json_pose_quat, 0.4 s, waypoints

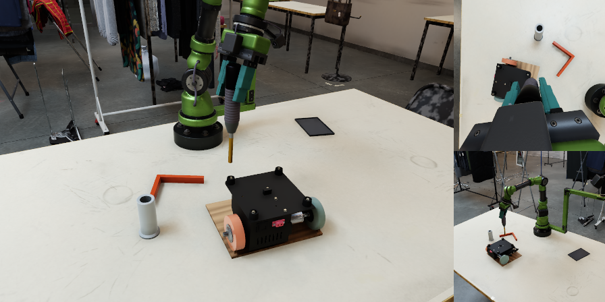R 387 -89 306, 10 -33 -94, -96 -29 0, 38. Camera 999 -427 557, -77 42 -49, 47 88 2
{"arm": {"position": [0.387, -0.089, 0.306], "rotation": [0.104, 0.790, -0.587, 0.142], "gripper": 0.038}}

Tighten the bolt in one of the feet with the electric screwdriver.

{"arm": {"position": [0.403, -0.095, 0.289], "gripper": 0.028}}
